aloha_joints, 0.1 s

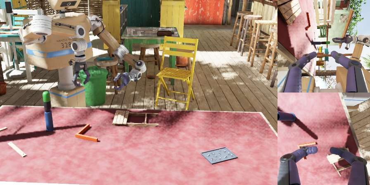R joints 113 25 -112 116 -71 13 89, 348 -195 221, 1 -1 -100, 0 100 -1, 27, tips 0 -22 130, 0 22 130. L joints 34 24 -34 51 -79 39 171, 377 83 154, 0 -100 0, 0 0 100, 35, tips 0 26 146, 0 -26 147. Torso joints 535. Base. Camera 1516 -1360 828, -51 77 -37, 83 55 0
[0.602, 0.415, -0.594, 0.894, -1.378, 0.688, 2.993, 0.28, 0.000, 0.026, 0.146, 0.000, -0.026, 0.147, 1.979, 0.437, -1.957, 2.022, -1.231, 0.225, 1.555, 0.22, 0.000, -0.022, 0.130, 0.000, 0.022, 0.130, 0.535, 0.000, 0.000, 0.000]

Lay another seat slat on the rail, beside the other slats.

[0.601, 0.415, -0.593, 0.896, -1.378, 0.686, 2.993, 0.28, 0.000, 0.026, 0.146, 0.000, -0.026, 0.147, 1.979, 0.561, -1.991, 2.077, -1.239, 0.190, 1.487, 0.21, 0.000, -0.022, 0.129, 0.000, 0.022, 0.130, 0.535, 0.000, 0.000, 0.000]
